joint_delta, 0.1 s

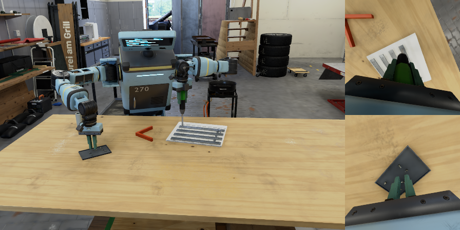R joints 128 57 -112 93 -87 74 53, 540 -374 39, 0 0 -100, -32 -95 0, 13. L joints 129 43 -84 133 102 -94 111, 362 153 175, 0 0 -100, -36 93 0, 33. Torso joints 346. Base. Camera 1881 -287 681, -91 23 -35, 25 97 -2

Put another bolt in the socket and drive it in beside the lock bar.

R482501504492494493663500 L488500490501487507499467 T508 B500500500
